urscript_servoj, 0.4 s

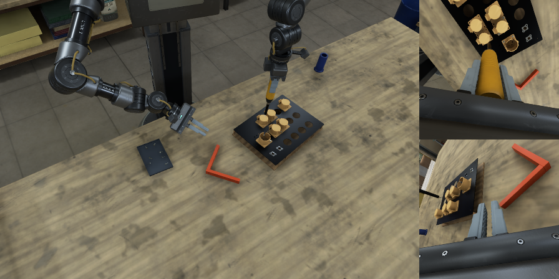R joints 66 30 -120 104 20 -26 -75, 529 -14 95, 53 72 -44, 49 -69 -54, 9. L joints 115 29 -122 104 -66 16 52, 527 240 260, 0 -1 -100, 93 -36 0, 30. Torso joints 771. Base. Camera 1242 -256 1047, -56 21 -80, 31 95 3
servoj([1.1530, 0.5221, -2.0870, 1.8117, 0.3516, -0.4470, -1.3081]) # right
rq_move(234) # right
servoj([2.0006, 0.5069, -2.1274, 1.8212, -1.1496, 0.2809, 0.8994]) # left
rq_move(185) # left
set_torso([0.771])
set_base([0.000, 0.000, 0.0000])

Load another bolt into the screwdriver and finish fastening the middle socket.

servoj([1.2377, 0.5961, -2.0447, 1.8304, 0.0508, -0.3778, -0.7471]) # right
rq_move(233) # right
servoj([1.9417, 0.5760, -2.1732, 1.8308, -1.1141, 0.2025, 0.7728]) # left
rq_move(255) # left
set_base([0.000, 0.000, 0.0002])
